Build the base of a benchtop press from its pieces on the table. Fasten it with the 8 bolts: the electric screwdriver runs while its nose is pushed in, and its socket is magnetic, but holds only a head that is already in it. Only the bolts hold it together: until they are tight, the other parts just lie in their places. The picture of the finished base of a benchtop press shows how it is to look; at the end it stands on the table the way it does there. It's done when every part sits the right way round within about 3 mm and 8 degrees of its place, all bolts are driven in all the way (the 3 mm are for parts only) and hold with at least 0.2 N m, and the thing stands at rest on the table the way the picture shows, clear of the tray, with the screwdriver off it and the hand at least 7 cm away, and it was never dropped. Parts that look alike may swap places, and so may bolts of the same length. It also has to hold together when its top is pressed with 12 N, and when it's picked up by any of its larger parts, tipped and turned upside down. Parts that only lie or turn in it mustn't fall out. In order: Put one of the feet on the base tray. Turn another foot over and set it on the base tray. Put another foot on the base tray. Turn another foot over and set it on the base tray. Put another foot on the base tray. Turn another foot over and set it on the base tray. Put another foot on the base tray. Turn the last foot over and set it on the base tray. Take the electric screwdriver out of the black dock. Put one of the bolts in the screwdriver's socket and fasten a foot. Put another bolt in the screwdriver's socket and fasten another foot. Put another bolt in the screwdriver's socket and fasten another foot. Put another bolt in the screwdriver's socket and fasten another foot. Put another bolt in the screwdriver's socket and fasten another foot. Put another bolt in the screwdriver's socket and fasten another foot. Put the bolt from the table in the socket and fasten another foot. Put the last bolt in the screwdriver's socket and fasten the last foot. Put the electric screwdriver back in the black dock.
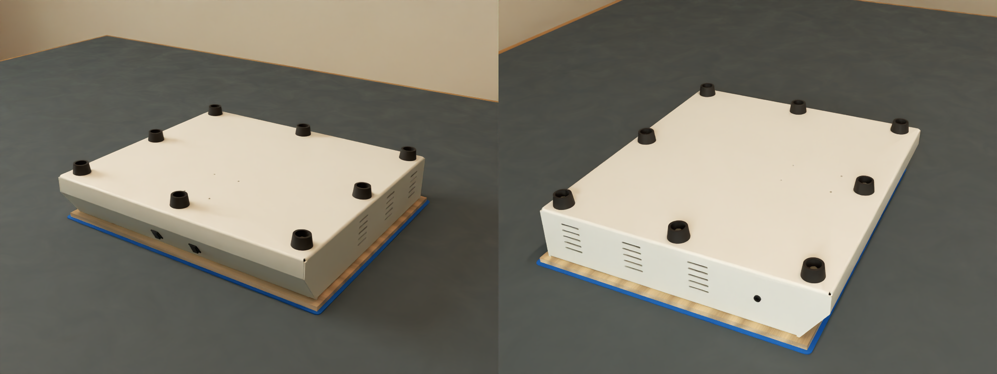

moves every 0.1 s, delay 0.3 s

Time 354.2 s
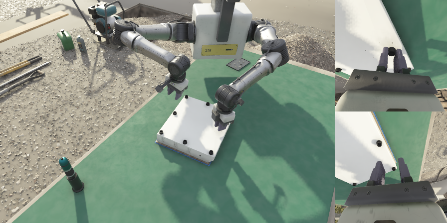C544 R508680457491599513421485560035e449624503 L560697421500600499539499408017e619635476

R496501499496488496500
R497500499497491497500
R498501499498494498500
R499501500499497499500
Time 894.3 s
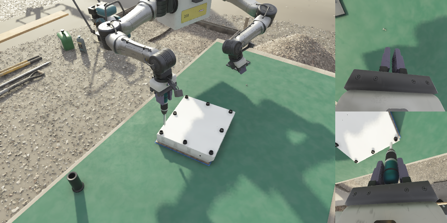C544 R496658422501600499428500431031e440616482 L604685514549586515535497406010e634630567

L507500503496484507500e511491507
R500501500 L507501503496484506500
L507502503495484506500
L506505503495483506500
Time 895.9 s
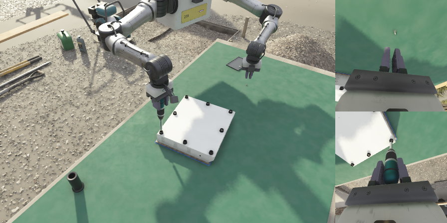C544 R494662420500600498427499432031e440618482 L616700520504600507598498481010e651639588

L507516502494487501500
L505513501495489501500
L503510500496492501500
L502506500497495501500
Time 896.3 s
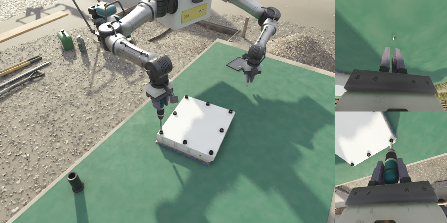C544 R494662420500600498427499432031e440618482 L620708521501600496600499504010e653645595

L501503500
hold
hold
hold
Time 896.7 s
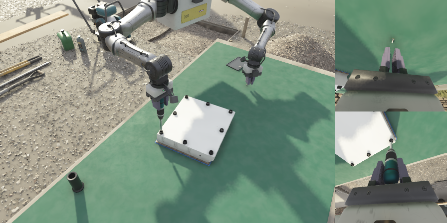C544 R494662420500600498427499432031e440618482 L621712522500600491599501515010e654649599

hold
hold
hold
hold
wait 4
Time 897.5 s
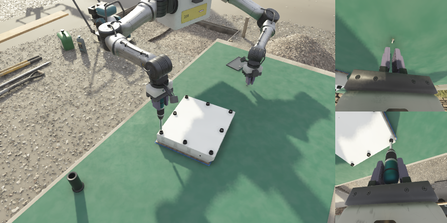C544 R494662420500600498427499432031e440618482 L621712522500600491599501515010e654649599

hold
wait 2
R500500499
R500502498
R500503498
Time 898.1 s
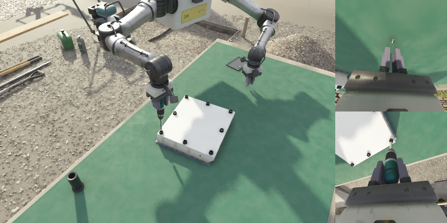C544 R494662420500600498427499432031e440618482 L621712522500600491599501515010e654649599

R500503499
R500502500
R500502500
R500502500
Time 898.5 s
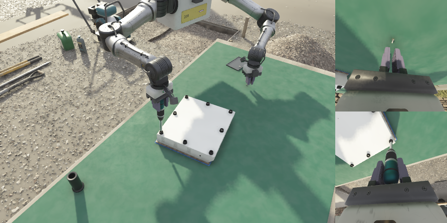C544 R494663419500600498427499432031e441618482 L621712522500600491599501515010e654649599

R500502500
Re500496500
R500500500
R500501500
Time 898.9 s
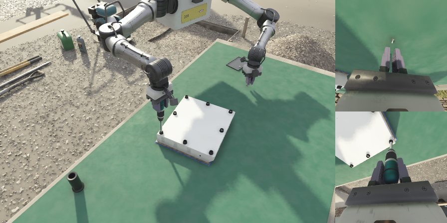C544 R494664419500600498427499432031e440618482 L621712522500600491599501515010e654649599

hold
R500501500
hold
hold
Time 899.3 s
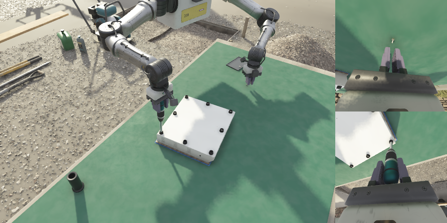C544 R494665419500600499427499432031e440617482 L621712522500600491599501515010e653648599

hold
hold
hold
hold
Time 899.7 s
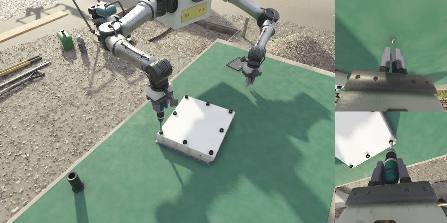C544 R494665419500600498427499432031e440618482 L621712522500600491599501515010e653648599

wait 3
R500499501
hold
R499500500
hold
R500500500
R500501500
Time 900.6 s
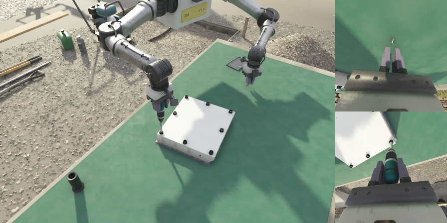C544 R494665420500600498427499432031e440618482 L621712522500600491599501515010e653648599

hold
R500500499
R500500499
R500501500
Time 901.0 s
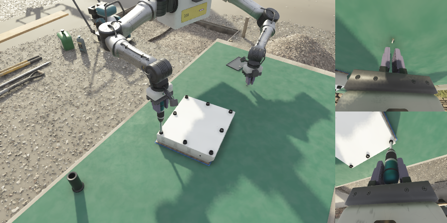C544 R494666420500600498427499432031e440618483 L621712522500600491599501515010e653648599

hold
hold
hold
hold
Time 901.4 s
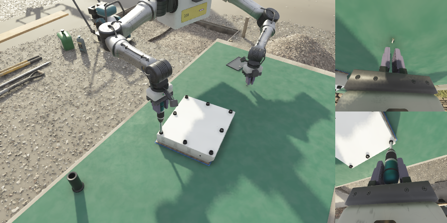C544 R494666420500600498427499432031e440618482 L621712522500600491599501515010e653648599

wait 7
R501501500
R501500500
R501500501
R501500501500500499500
R501500501
hold
R500500500
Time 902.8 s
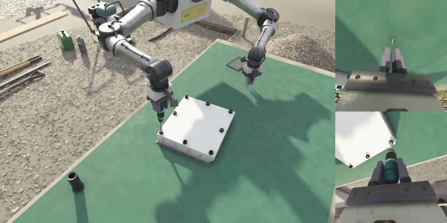C544 R494666420500600498427499432031e440618482 L621712522500600491599501515010e653648599

hold
R500500499
hold
hold
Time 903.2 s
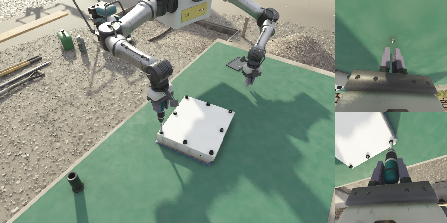C544 R494666420500600498427499432031e440618483 L621712522500600491599501515010e653648599

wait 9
R500501500
R500502500
R500504500
R500505501
R501504501
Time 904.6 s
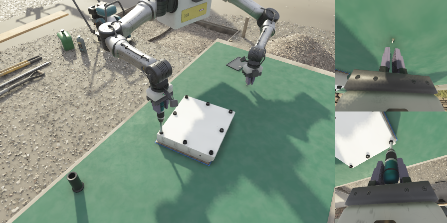C544 R494666420500600499427499432031e440618482 L621712522500600491599501515010e653648599

R501504501
hold
R500504501
hold
